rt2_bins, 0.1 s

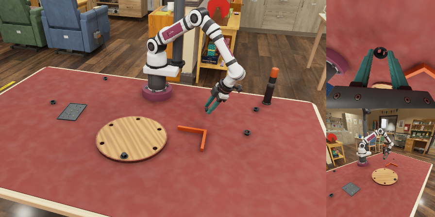R 166 307 61, -17 -41 -90, 87 37 -33, 32. Camera 1225 368 724, -81 -22 -54, -27 96 1

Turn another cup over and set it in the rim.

0 130 127 128 118 119 123 161
